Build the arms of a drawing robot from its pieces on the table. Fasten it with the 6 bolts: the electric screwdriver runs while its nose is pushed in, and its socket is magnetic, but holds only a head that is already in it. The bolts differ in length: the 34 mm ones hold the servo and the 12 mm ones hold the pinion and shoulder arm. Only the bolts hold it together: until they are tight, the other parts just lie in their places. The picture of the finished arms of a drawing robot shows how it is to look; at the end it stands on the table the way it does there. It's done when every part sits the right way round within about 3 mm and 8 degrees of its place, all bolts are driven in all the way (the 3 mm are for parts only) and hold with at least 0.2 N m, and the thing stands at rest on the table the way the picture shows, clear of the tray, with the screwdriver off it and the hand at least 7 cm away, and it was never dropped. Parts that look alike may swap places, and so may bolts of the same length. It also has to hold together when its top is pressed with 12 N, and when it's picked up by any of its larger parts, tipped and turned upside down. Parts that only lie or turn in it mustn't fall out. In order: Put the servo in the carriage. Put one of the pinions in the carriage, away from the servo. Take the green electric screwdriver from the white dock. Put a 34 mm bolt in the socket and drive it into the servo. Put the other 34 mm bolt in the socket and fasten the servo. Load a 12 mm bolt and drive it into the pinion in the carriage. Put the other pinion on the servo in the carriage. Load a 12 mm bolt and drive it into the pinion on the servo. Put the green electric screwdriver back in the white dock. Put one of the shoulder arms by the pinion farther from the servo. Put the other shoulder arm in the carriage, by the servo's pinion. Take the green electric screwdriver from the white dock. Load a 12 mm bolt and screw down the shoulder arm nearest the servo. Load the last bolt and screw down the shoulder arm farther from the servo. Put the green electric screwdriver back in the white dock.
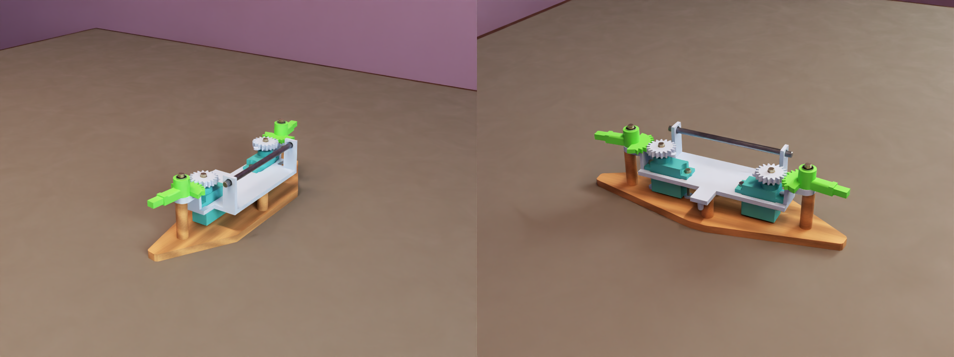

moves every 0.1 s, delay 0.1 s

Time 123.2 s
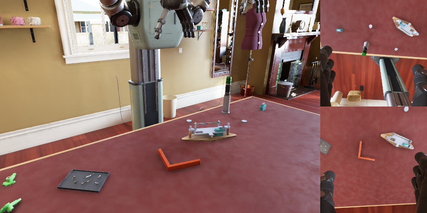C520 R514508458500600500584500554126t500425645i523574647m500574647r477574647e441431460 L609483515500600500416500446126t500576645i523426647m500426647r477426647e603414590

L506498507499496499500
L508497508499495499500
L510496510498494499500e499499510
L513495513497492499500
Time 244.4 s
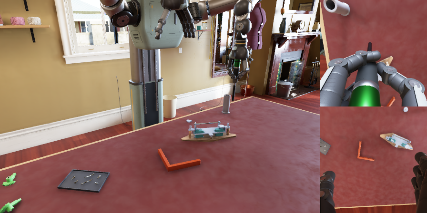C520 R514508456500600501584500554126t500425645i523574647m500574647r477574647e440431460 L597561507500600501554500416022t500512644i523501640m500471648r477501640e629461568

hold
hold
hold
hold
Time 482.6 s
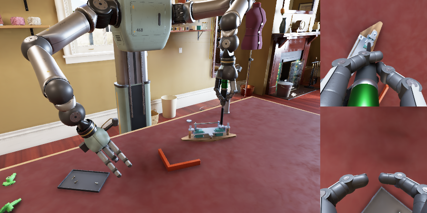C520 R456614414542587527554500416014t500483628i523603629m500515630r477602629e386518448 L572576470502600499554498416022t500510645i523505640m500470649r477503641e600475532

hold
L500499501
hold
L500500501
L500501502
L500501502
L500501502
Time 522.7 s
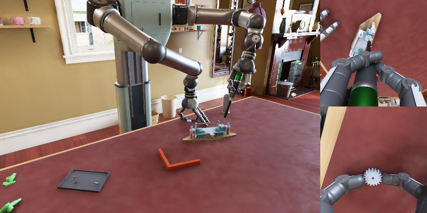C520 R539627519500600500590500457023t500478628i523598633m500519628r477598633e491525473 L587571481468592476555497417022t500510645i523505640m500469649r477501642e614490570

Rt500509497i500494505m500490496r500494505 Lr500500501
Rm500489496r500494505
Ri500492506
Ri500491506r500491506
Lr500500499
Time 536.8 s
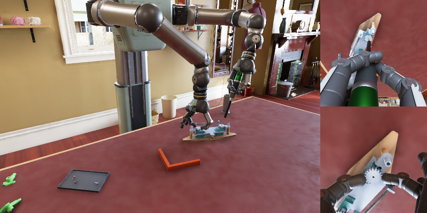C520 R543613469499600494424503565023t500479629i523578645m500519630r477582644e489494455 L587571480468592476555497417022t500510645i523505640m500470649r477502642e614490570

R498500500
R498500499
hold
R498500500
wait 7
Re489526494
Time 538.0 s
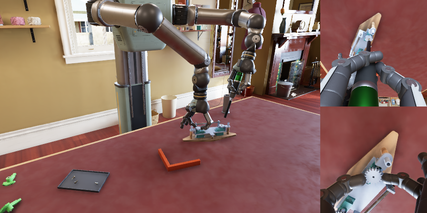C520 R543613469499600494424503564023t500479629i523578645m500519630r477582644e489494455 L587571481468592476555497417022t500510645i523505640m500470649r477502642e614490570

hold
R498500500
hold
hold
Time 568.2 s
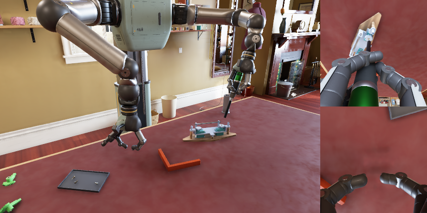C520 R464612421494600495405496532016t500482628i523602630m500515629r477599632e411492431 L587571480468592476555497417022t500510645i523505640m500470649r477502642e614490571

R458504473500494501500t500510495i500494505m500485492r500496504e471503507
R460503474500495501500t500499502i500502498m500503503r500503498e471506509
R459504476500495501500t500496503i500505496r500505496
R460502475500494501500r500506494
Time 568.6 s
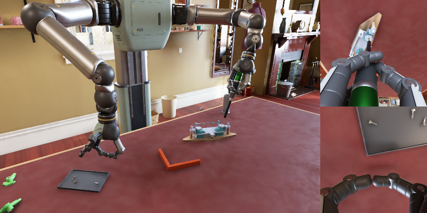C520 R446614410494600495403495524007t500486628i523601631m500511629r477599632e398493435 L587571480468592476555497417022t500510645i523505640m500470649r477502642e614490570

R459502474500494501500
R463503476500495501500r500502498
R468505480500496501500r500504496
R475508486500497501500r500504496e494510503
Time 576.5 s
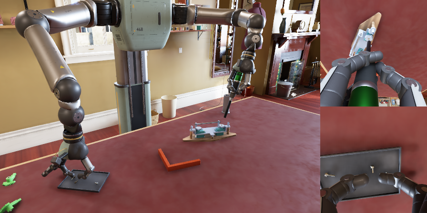C520 R425625396492600495402493520012t500484629i523603629m500514631r477598633e394499438 L587571480468592476555497417022t500510645i523505640m500470649r477502642e613490570

R499507501
R500504501
R500502502r500503498
R499502502500501500500
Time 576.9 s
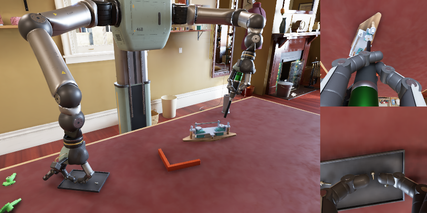C520 R425627396492600495402493521011t500485628i523603629m500514631r477597635e395501438 L587571480468592476555497417022t500510645i523505640m500470649r477502642e613490570

Rr500504497
Rr500505496
hold
Rt500498502
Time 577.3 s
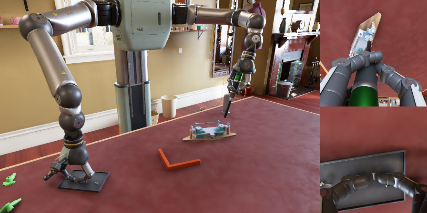C520 R425627396492600495403493522011t500486628i523603629m500514631r477601631e395501438 L587571480468592476555497417022t500510645i523505640m500470649r477502642e613490570

hold
Rt500498503
hold
hold
Rt500497503
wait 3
Rt500496503
hold
Rt500496504
R499504502
R499506502t500498503m500498500
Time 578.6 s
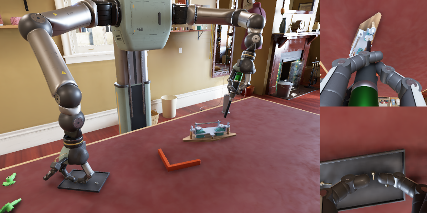C520 R425627396492600495403493522011t500486628i523603629m500514631r477603629e395501438 L587571480468592476555497417022t500510645i523505640m500470649r477502642e613490570

R498506502t500499501m500498499
Rt500501499i500498501m500494497r500498502
Rt500504498i500495504m500491495r500494505
Rt500505499i500494505m500490495
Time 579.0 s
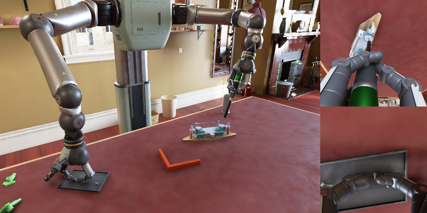C520 R425628396492600495403494522000t500489625i523599632m500507627r477599632e395501438 L587571480468592476555497417022t500510645i523505640m500470649r477502642e613490570

Ri500494505r500494505
Rt500503501i500494505m500496499r500494505
Ri500493505r500494505
Rt500503501i500493504
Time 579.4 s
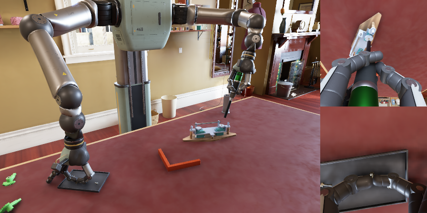C520 R425628396492600495403493522000t500490625i523593637m500505627r477595636e395501438 L587571481468592476555497417022t500510645i523505640m500470649r477502642e613490570

Rt500501502i500496503m500499501r500497502
Rt500500502i500497501m500500501r500499500
Ri500499500r500501499
Rt500501501i500502499m500498500r500499500
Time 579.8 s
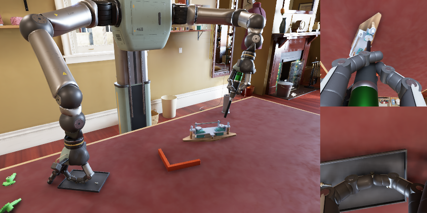C520 R425627396492600495403493522000t500491626i523589639m500506628r477594636e395501438 L587571481468592476555497417022t500510645i523505640m500470649r477502642e613490570

Ri500502499r500497502
hold
R497502501t500502501i500501499m500497499r500496503
R497501501i500499500m500496499r500495503
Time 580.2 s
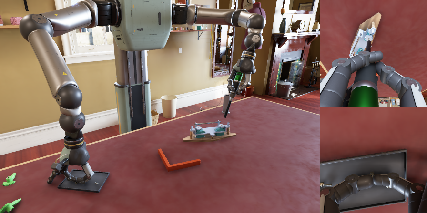C520 R425627396492600495403493522000t500491626i523591638m500506628r477593637e395501438 L587571480468592476555497417022t500510645i523505640m500470649r477502642e613490570

R497497501t500503500i500497502m500495498r500495503
R497492501i500495503m500494497r500495503
R498486501t500505498i500495503m500493496r500494504
R499482501i500495502m500492495r500494503
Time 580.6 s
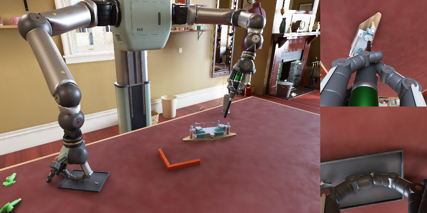C520 R424624396492600496403493522000t500491627i523587641m500506629r477587640e393499438 L587571480468592476555497417022t500510645i523505640m500470649r477502642e613490570

R500485501t500506497i500495503m500491494r500495503
R500489501i500495503m500490494r500495502
Rt500505498i500496502m500492495r500496502
Rt500502499i500499500m500496498r500499500
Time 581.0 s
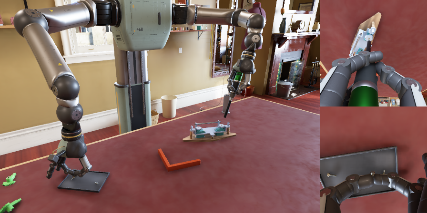C520 R424620396492600495403493522000t500492627i523581644m500506629r477581644e391497438 L587571480468592476555497417022t500510645i523505640m500470649r477502642e613490570

Ri500505497r500505497
Ri500508496r500508496
Ri500508496r500508496
Ri500506497r500506497
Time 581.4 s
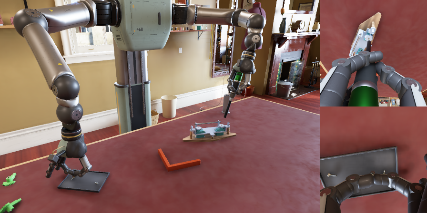C520 R424620396492600496403493522000t500492627i523588640m500506629r477588640e391497438 L587571480468592476555497417022t500510645i523505640m500470649r477502642e613490570

Ri500504498r500504498
Ri500502498
Ri500503498r500501499
Ri500504497r500502499
Rr500501499
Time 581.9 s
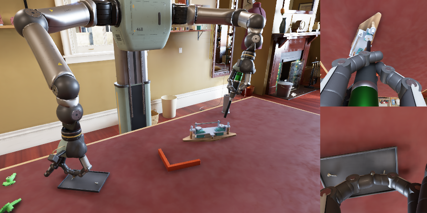C520 R424620396492600496403493522000t500492627i523593637m500505629r477592638e391497438 L587571480468592476555497417022t500510645i523505640m500470649r477502642e613490570

hold
Rr500501499
Rr500499500
Rr500499500
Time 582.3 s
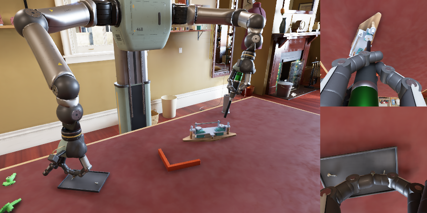C520 R424620396492600496403493522000t500492627i523596635m500505629r477592637e391497438 L587571480468592476555497417022t500510645i523505640m500470649r477502642e613490570

hold
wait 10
R500498501500501500500
R500498502499503500500
R501497502499508499500
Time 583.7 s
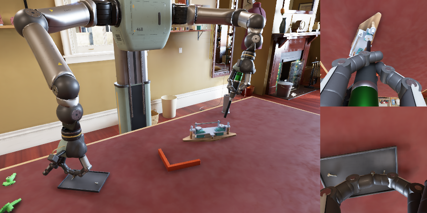C520 R424620396492600495403493524000t500492627i523596635m500505629r477592637e391497439 L587571480468592476555497417022t500510645i523505640m500470649r477502642e613490570

R502496503500515498500
R503494503500522498500
R504493503500529497500
R505492504499533497500
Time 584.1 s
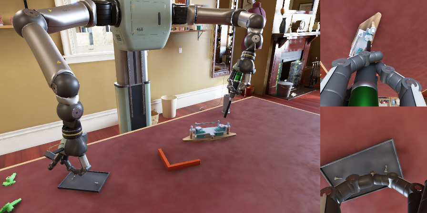C520 R426618397494600497415496553000t500492627i523596635m500505629r477592637e390497439 L587571480468592476555497417022t500510645i523505640m500470649r477502642e613490570

R505492505499535497500
R505492504500535496500 L498499500
R505493504501536496500 L494500498500500501500
R505493505501537497500e499500500 L488502495499500502500
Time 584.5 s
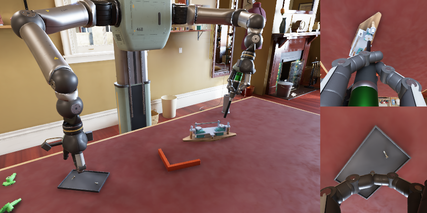C520 R429615399498600500460500592000t500492627i523596635m500505629r477592637e387498441 L585572479467591476555498417022t500510645i523505640m500470649r477502642e613491570

R506493504501537498500 L480504491497500504500
R506493505502536498500 L472506487496500505500
R506494506502535497500 L466507483496500506500e497510487
R506494505502536497500 L462507481495500507500
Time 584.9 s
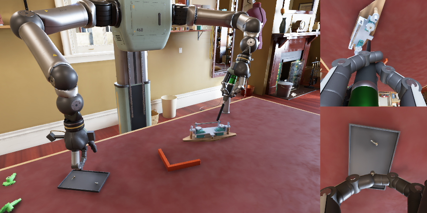C520 R431612401502600502507498600000t500492627i523596635m500505629r477592637e385498442 L574575474461588472555498417022t500510645i523505640m500470649r477502642e613495566

R506494505503536498500 L461508482495500507500
R508494505504536498500 L460509482495500507500
R508494505505537498500e502500499 L460509482495500507500
R507495506505538498500 L460508482495500508500
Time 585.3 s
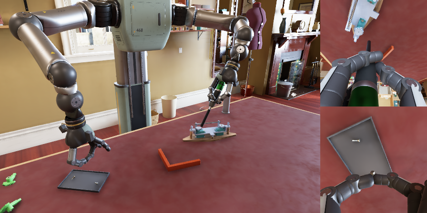C520 R434610402506600505558492581000t500492627i523596635m500505629r477592637e384499442 L557579465452581466555498417022t500510645i523505640m500470649r477502642e610502560

R507495505505538499500 L461507481495500508500
R506496506506537499500 L462507482495500507500e490517483
R507496506507538499500 L460508481495500507500
R508497506507537499500 L461509482495500507500
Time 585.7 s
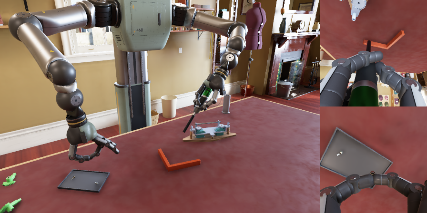C520 R438609404513599509595485529000t500492627i523596635m500505629r477592637e383500443 L537583455443572461555499417022t500510645i523505640m500470649r477502642e606510553

R510497506508537499500 L461509482495500507500
R510497507509537500500 L461508482494499507500
R510498508510536500500 L462507482495499507500
R512499508511535499500 L463507482495500507500e483518481
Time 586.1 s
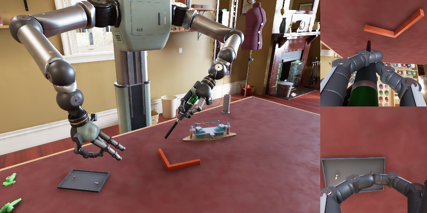C520 R443608407519597514595485473000t500492627i523596635m500505629r477592637e383502444 L519587447436562455556498417022t500510645i523505640m500470649r477502642e599520546

R513500508512534499500 L462506481495500507500
R514503509512532499500 L463507482495500507500
R516506511513530498500e505507499 L462507482495500507500
R517509512513526497500 L463509483495500506500
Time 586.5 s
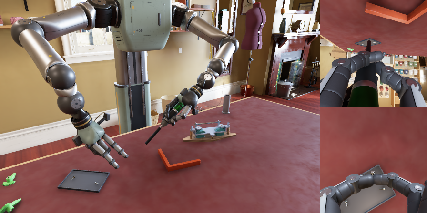C520 R448610410528594520575491435000t500492627i523596635m500505629r477592637e384505444 L505590439430553452556499417022t500510645i523505640m500470649r477502642e590528538

R517510510512521496500 L465509485496500506500
R515512510510515496500 L471509487497499504500
R514512509508510496500 L478508490498499502500
R511510508505506497500 L484507493499500501500
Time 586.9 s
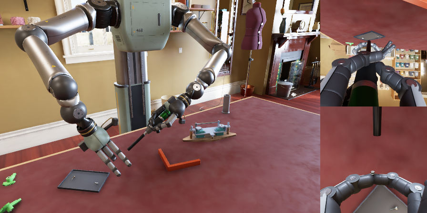C520 R456616414540588527556500417000t500492627i523596635m500505629r477592637e387510444 L490595432427546450556498417022t500510645i523505640m500470649r477502642e580535533

R507507505503503498500 L491504496
R504504503501501498500 L496502499
R502501502 L499500501
hold
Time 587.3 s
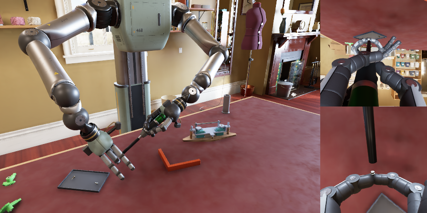C520 R458618415542586527554500416000t500492627i523596635m500505629r477592637e388512444 L489596431427546450556498417022t500510645i523505640m500470649r477502642e577536531

hold
L500498501
hold
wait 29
Rm500497499 L500499501498501499500
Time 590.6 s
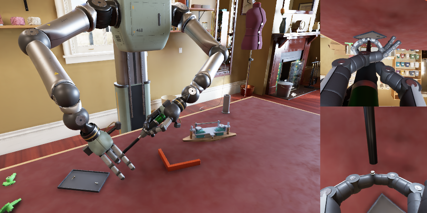C520 R458618415542587527554500416000t500492627i523596635m500505629r477592637e388512444 L489596431427546450556498417022t500510645i523505640m500470649r477502642e577536531

L499499501494504497500
L497500500489508493500
Rt500503499 L495501499483512489500
L493502499482513488500
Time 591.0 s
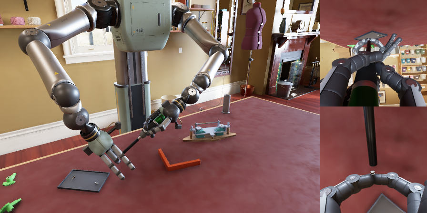C520 R458618415542587527554500416000t500492628i523596635m500505630r477592637e388512444 L487597431425545451543475413022t500510645i523505640m500470649r477502642e576535528

R500498501 L495502499486510490500
Rm500496498 L497501499492506494500
L498499500
L498500501
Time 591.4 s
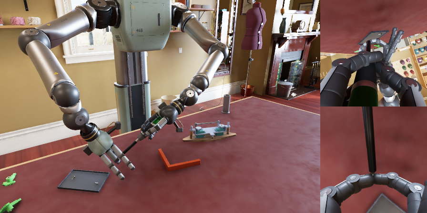C520 R458617415542587527554500416000t500492628i523596635m500505630r477592637e388512444 L485598430425546452534464413022t500510645i523505640m500470649r477502642e575533525

hold
hold
hold
L500499502502499501500
L500500502506495504500
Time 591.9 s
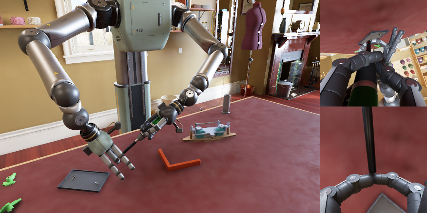C520 R458618415542587527554500416000t500492628i523596635m500505630r477592637e388512444 L485598430425546452534465413022t500510645i523505640m500470649r477502642e574533525

L500500502511492507500
L501500502512492508500
L501501501512492508500
L501501501512491508500
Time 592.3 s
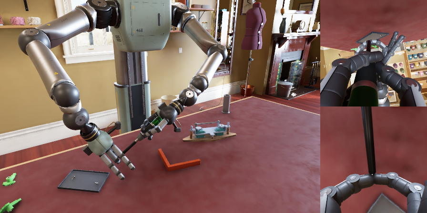C520 R458617415542587527554500416000t500492628i523596635m500505630r477592637e388512444 L485598430426546451546481413022t500510645i523505640m500470649r477502642e574536528

L500500501512491508500
L500500502512492508500
L500500502513492508500
L501500502513491508500
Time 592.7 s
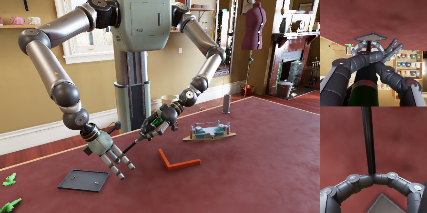C520 R458617415542587527554500416000t500492628i523596635m500505630r477592637e388512444 L485599430427546450559507420022t500510645i523505640m500470649r477502642e572539529

L501500503512491508500
L501500503512491508500
L501500503512492508500
L501499503512492509500e497502501
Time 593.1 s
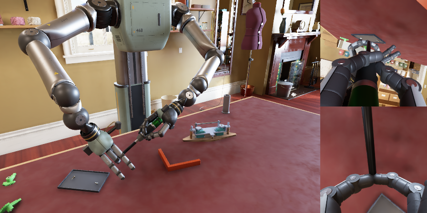C520 R458617415542587527554500416000t500492628i523596635m500505630r477592637e388512444 L486600430428547449567526430022t500510645i523505640m500470649r477502642e571542532

R500500501 L500500503512492508500
L500500503512491508500
L500499503512491508500r500499500
L501498503512492508500
